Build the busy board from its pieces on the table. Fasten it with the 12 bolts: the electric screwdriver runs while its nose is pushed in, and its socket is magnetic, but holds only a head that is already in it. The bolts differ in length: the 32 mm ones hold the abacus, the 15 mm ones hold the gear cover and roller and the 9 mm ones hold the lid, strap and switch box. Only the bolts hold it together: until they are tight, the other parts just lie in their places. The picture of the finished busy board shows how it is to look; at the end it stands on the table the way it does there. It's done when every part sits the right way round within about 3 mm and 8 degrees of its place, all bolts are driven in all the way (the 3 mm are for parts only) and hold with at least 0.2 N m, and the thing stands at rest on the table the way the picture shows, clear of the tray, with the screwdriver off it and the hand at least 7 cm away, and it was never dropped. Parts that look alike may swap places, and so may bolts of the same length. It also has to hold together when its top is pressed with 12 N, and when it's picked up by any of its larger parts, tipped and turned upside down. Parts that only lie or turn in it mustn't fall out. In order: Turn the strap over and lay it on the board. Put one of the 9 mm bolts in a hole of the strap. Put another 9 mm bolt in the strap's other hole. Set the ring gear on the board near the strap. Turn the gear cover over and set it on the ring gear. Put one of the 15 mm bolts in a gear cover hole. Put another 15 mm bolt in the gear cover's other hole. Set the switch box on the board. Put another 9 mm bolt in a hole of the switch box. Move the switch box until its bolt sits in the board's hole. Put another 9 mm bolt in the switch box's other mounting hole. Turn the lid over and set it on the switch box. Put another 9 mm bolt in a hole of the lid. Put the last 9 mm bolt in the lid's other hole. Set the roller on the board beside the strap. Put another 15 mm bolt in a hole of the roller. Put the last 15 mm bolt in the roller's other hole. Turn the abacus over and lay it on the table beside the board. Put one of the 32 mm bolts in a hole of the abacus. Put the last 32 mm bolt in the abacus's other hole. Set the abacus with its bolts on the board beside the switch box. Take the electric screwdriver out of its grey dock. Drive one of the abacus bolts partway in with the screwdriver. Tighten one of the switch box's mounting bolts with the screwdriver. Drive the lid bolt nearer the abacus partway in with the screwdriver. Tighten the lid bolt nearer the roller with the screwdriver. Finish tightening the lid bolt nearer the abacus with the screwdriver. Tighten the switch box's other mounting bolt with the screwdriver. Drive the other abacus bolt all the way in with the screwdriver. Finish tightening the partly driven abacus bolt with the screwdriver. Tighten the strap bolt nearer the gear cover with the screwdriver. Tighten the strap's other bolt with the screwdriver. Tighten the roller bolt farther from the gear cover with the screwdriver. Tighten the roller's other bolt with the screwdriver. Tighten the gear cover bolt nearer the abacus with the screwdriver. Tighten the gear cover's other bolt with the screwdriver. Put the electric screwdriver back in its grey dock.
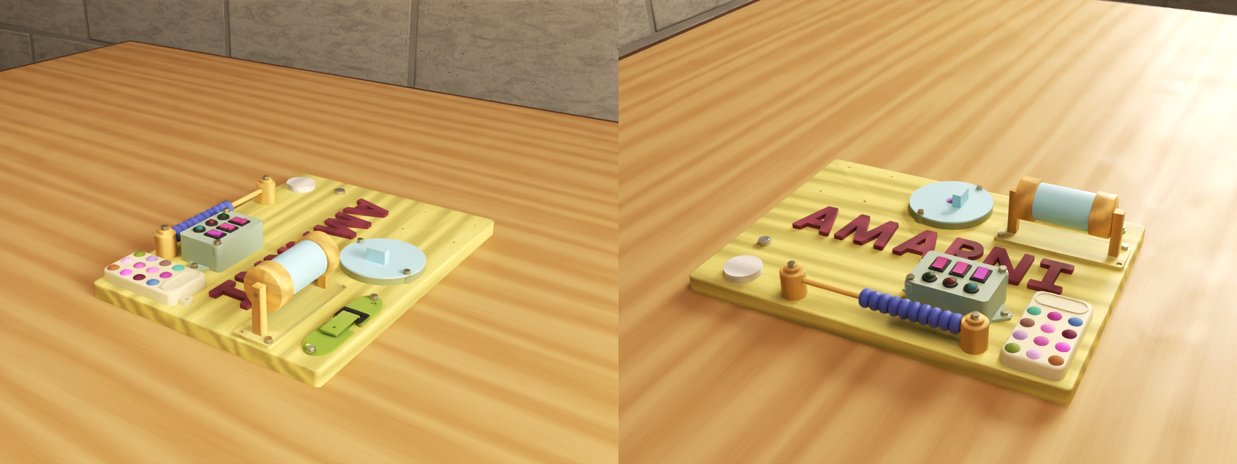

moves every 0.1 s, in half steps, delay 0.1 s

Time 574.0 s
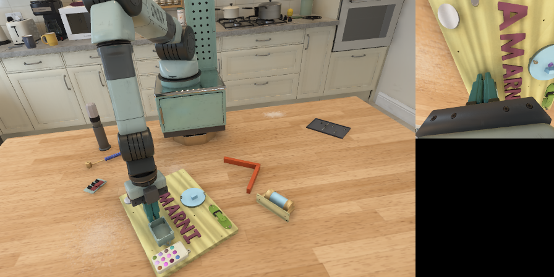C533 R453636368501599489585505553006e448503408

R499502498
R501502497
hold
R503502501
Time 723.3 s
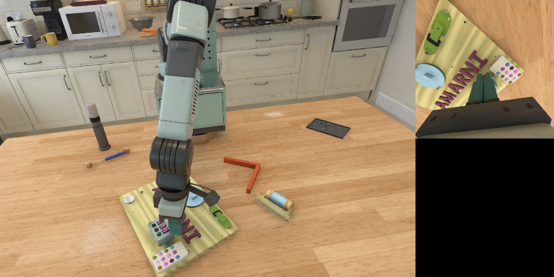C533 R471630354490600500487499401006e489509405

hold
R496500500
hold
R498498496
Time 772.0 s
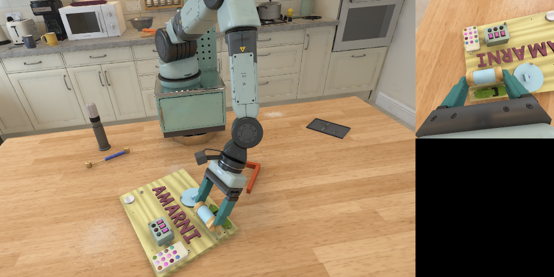C533 R491626363456585471446500584077e511504417

hold
R501504502
R499500503
R500500504
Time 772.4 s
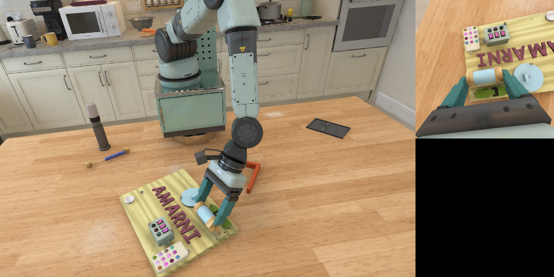C533 R491626363456585471446501584077e511503417

hold
R499502503
R496504502
hold
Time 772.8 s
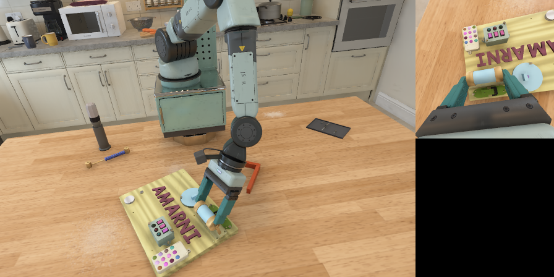C533 R491626364457585471446501584077e511503417

R494504501
R495504498
hold
R500504496
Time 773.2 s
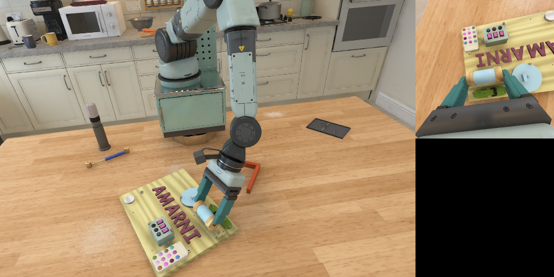C533 R490626364457585472446500584077e510503417

hold
R503504496
R505504497
R504506500
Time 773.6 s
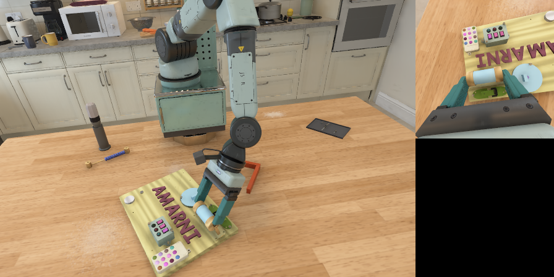C533 R490626364456585472446500584077e510503417

R503504501
R501504502
R498506501
hold
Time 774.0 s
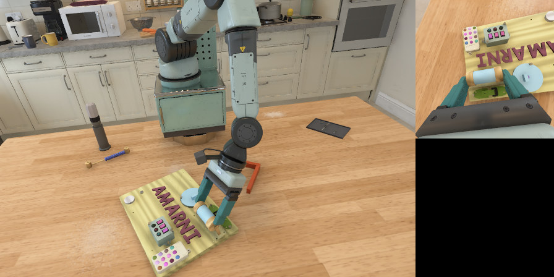C533 R491626364456585471446501584077e511503417

hold
hold
hold
hold
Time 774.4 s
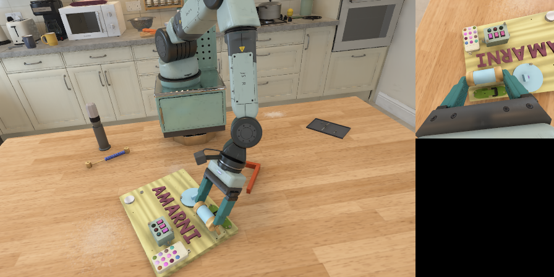C533 R491626364456585471446500584077e510503417

hold
hold
hold
hold
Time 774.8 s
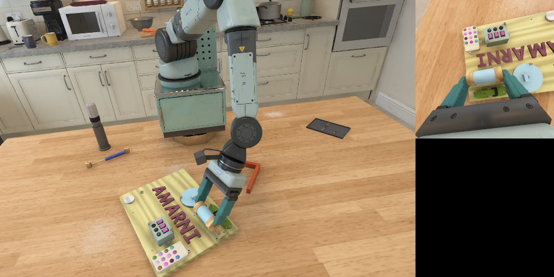C533 R491626364456585471446500584077e510503417

hold
hold
hold
hold
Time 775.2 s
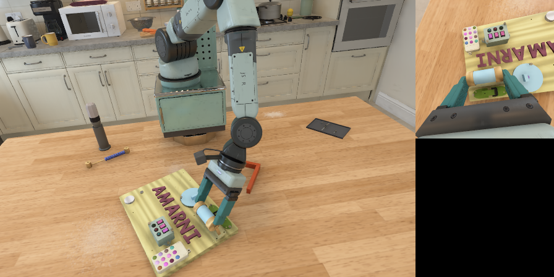C533 R491626364456585471446500584077e510503417

hold
hold
hold
hold
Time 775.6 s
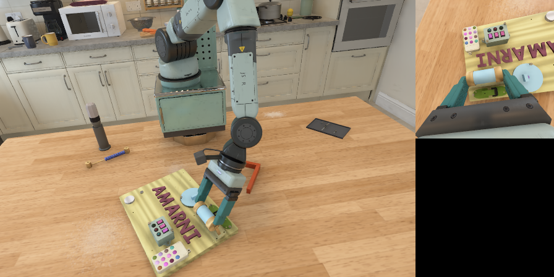C533 R491626364456585471446500584077e510503417

hold
hold
hold
hold
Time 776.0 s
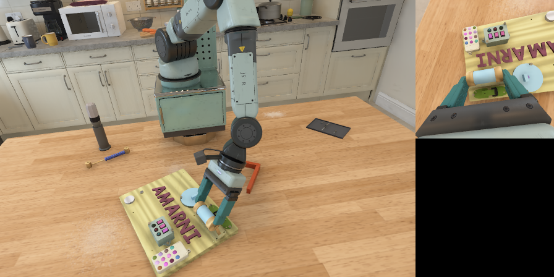C533 R491626364456585471446500584077e510503417

hold
hold
hold
hold
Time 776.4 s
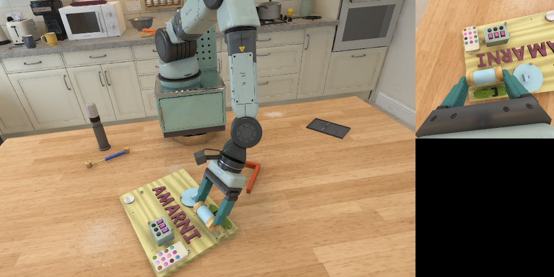C533 R491626364456585471446500584077e510503417

hold
hold
hold
hold
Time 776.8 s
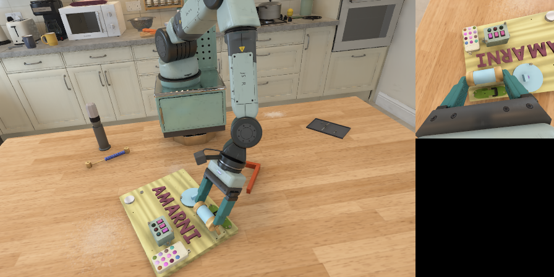C533 R491626364456585471446500584077e510503417

hold
hold
hold
hold
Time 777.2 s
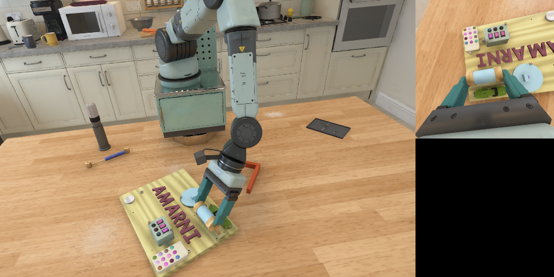C533 R491626364456585471446500584077e510503417

hold
hold
R498504501
R500500500
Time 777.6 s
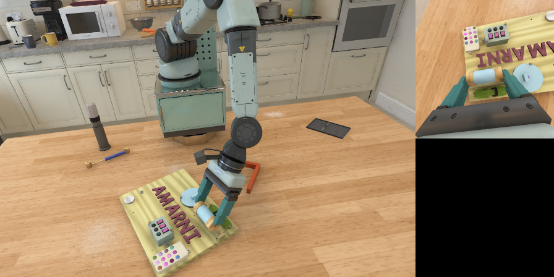C533 R491626364456585471446500584077e510503417

hold
R499502503
R499504503500502500500
R498504501
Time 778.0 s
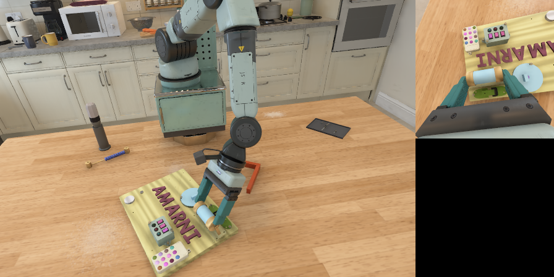C533 R491626364457585471446501584077e511503417

hold
R499504498
R501504497
R504504498
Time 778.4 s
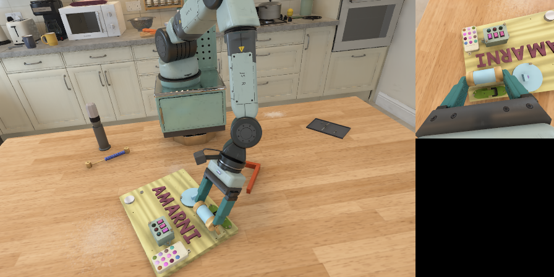C533 R491626364456585472447500585077e510503417

R504504500
R504504503
R502504504
R499504503
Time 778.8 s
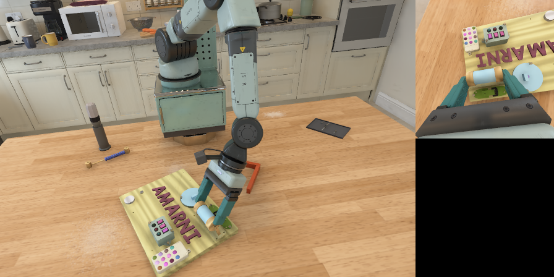C533 R491626364456585471446500584077e511504417

hold
R496504502
hold
R498506501
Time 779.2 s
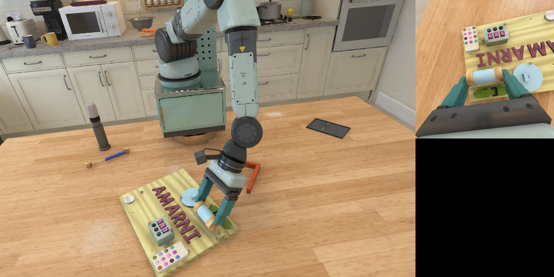C533 R491626364456585471446501584077e510503417

hold
hold
hold
hold
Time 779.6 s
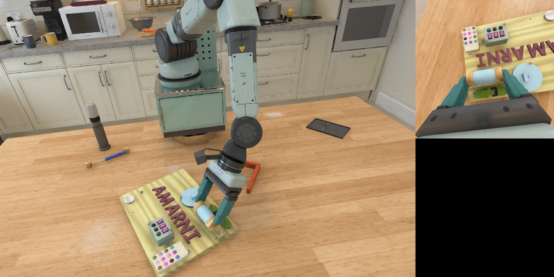C533 R491626364456585472447500584077e510503417

hold
hold
hold
hold
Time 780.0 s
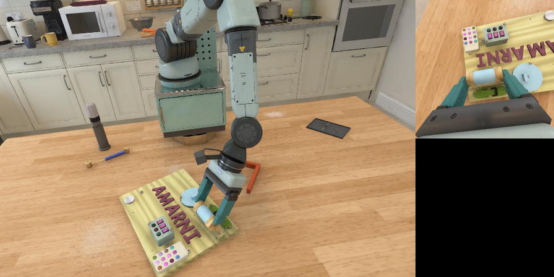C533 R491626364456585472447500585077e510503417

hold
hold
hold
hold
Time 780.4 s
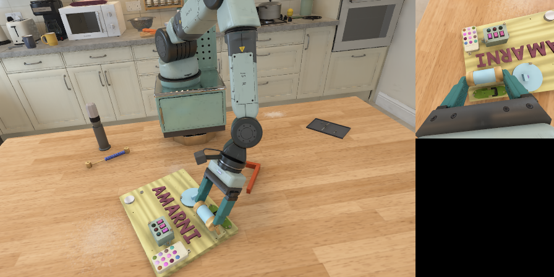C533 R491626364456585472447500585077e510503417

hold
hold
hold
hold
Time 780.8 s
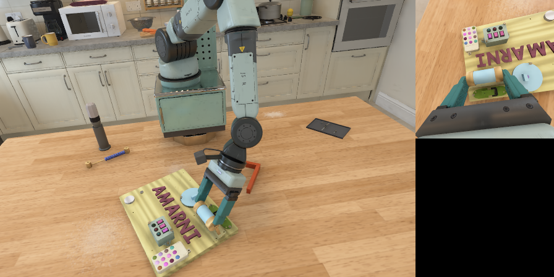C533 R491626364456585472447500585077e510503417

hold
hold
hold
hold
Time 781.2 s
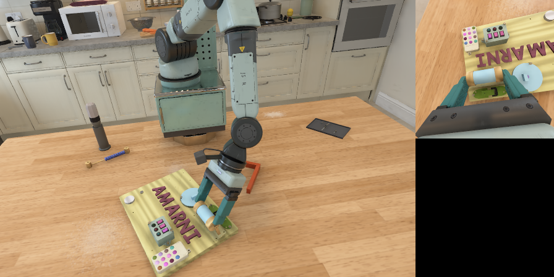C533 R491626364456585472447500585077e510503417

hold
hold
hold
hold
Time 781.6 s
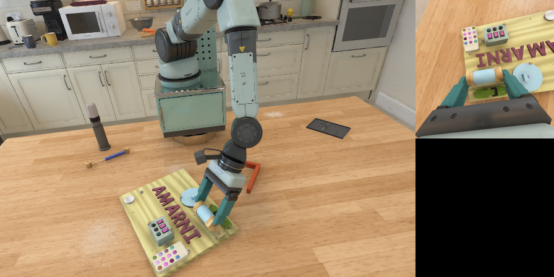C533 R491626364456585472447500585077e510503417

hold
hold
hold
hold
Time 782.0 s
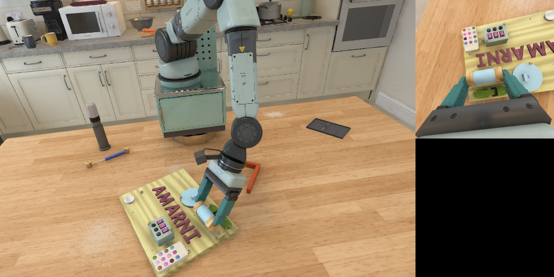C533 R491626364456585472447500585077e510503417

hold
hold
hold
hold
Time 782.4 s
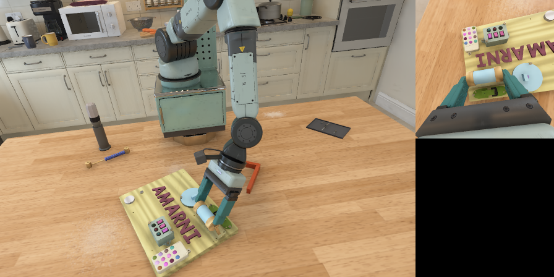C533 R491626364456585472447500585077e510503417

hold
hold
R502502499
R502500499499498498500
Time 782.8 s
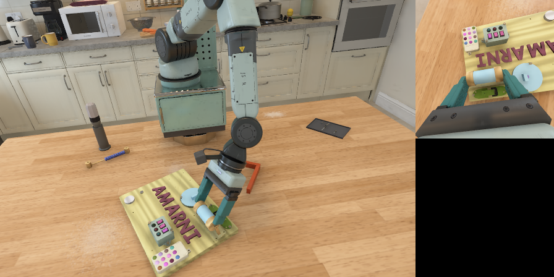C533 R491626364456585472447500585077e510503417

hold
R500502500
R499502498
R501502497
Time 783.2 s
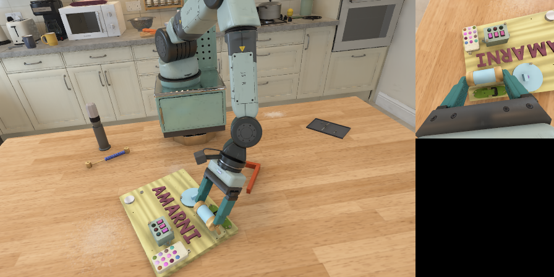C533 R491626364456585471446501584077e511503417

hold
R502504499
hold
R501504502
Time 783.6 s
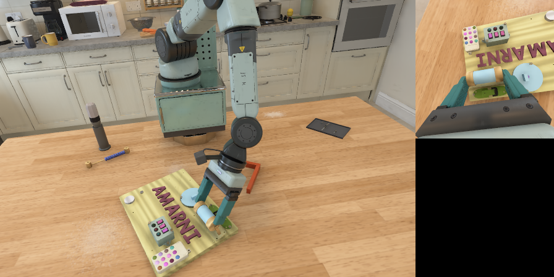C533 R491626364456585471446500584077e511503417

hold
R498504501
R497504499
hold
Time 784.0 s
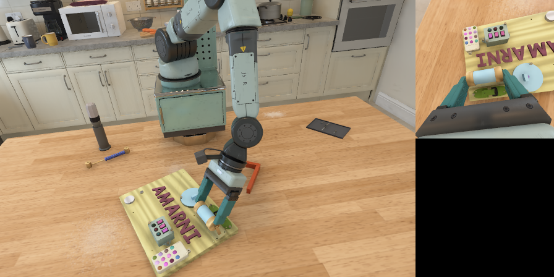C533 R491626364456585471446501584077e511503417

hold
R499502498
R499504498
hold
